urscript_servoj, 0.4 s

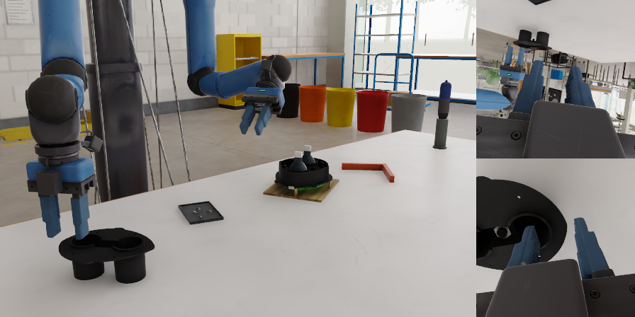R joints 22 22 74 -1 -96 27, 535 -405 80, -1 0 -100, -76 -65 1, 41. L joints 5 -8 113 50 -83 114, 460 79 183, 35 -74 -58, 90 43 0, 28. Torso joints 725. Base. Camera 1277 -635 389, -75 61 -25, 64 77 -1
servoj([0.3927, 0.3883, 1.2868, -0.0119, -1.6729, 0.4649]) # right
rq_move(143) # right
servoj([0.0900, -0.1376, 1.9755, 0.8811, -1.4527, 1.9935]) # left
rq_move(178) # left
set_torso([0.725])
set_base([0.000, 0.000, 0.0000])

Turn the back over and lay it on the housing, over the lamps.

servoj([0.3921, 0.3942, 1.1699, -0.0121, -1.5588, 0.4652]) # right
servoj([0.0906, -0.1374, 1.9748, 0.8820, -1.4529, 1.9920]) # left
set_base([0.000, 0.000, -0.0002])
